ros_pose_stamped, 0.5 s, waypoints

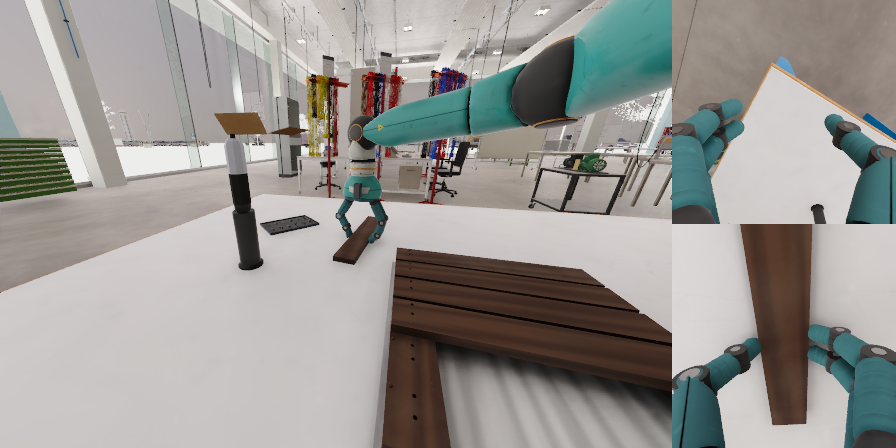R 600 -360 15, -1 -1 -100, -79 -61 1, 43, tips 0 -30 144, 12 30 145, -12 30 145. L 600 376 168, 0 0 -100, 96 -29 0, 79, tips 0 49 145, 12 -48 147, -12 -48 146. Base. Head -30 20. Camera 181 -46 230, 81 -47 -34, -50 -87 0
right_pose: {position: {x: 0.5998, y: -0.3602, z: 0.0151}, orientation: {x: 0.897, y: -0.443, z: -0.001, w: 0.004}}
right_gripper: {position: 0.0429}
right_thumb: {thumb_x: 0.0000, thumb_y: -0.0301, thumb_z: 0.1438}
right_index: {index_x: 0.0115, index_y: 0.0299, index_z: 0.1452}
right_middle: {middle_x: -0.0115, middle_y: 0.0300, middle_z: 0.1452}
left_pose: {position: {x: 0.6005, y: 0.3763, z: 0.1683}, orientation: {x: 0.802, y: 0.597, z: 0.001, w: 0.000}}
left_gripper: {position: 0.0794}
left_thumb: {thumb_x: 0.0000, thumb_y: 0.0489, thumb_z: 0.1452}
left_index: {index_x: 0.0115, index_y: -0.0475, index_z: 0.1466}
left_middle: {middle_x: -0.0115, middle_y: -0.0476, middle_z: 0.1463}
base: {forward: 0.0000, left: 0.0000, turn_left: 0.000}
head: {pan: -0.524, tilt: 0.348}

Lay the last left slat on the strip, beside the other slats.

right_pose: {position: {x: 0.5987, y: -0.3614, z: 0.0194}, orientation: {x: 0.897, y: -0.442, z: -0.003, w: 0.008}}
right_gripper: {position: 0.0257}
right_thumb: {thumb_x: 0.0000, thumb_y: 0.0010, thumb_z: 0.1329}
right_index: {index_x: 0.0115, index_y: 0.0047, index_z: 0.1384}
right_middle: {middle_x: -0.0115, middle_y: 0.0049, middle_z: 0.1384}
left_pose: {position: {x: 0.6007, y: 0.3761, z: 0.1685}, orientation: {x: 0.802, y: 0.597, z: 0.001, w: 0.000}}
left_gripper: {position: 0.0801}
left_thumb: {thumb_x: 0.0000, thumb_y: 0.0486, thumb_z: 0.1451}
left_index: {index_x: 0.0115, index_y: -0.0479, index_z: 0.1466}
left_middle: {middle_x: -0.0115, middle_y: -0.0479, middle_z: 0.1463}
